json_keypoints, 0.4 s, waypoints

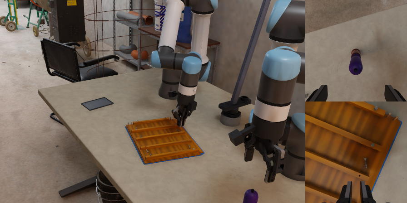R 313 -6 847, 2 -11 -99, -99 -13 0, 13. L 542 577 1054, 0 -1 -100, -27 -96 0, 84. Camera 1157 989 1547, -51 -75 -43, -83 55 4
{"right": {"points": [311.4, 7.0, 966.5, 329.7, -3.6, 847.3, 296.8, -7.8, 847.2]}, "left": {"points": [541.4, 577.3, 1173.7, 527.6, 526.5, 1053.9, 556.0, 626.9, 1053.5]}}

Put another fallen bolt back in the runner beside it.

{"right": {"points": [288.1, -1.4, 955.2, 304.8, 1.3, 835.3, 272.1, -4.6, 835.2]}, "left": {"points": [541.4, 577.2, 1173.8, 527.5, 526.5, 1054.0, 556.0, 626.9, 1053.7]}}
